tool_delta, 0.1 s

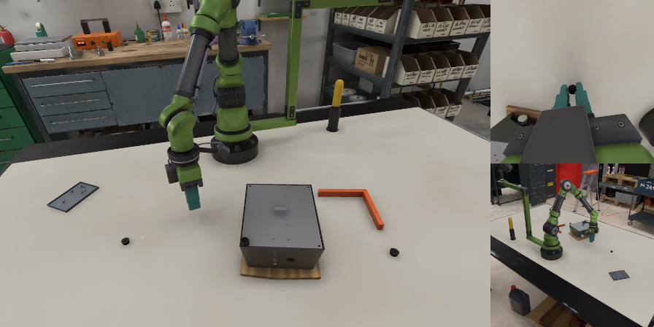R -148 446 504, 0 100 -1, -36 1 93, 16. Camera 505, -2 56 83, 100 4 0

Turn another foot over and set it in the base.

R468490469499499503495
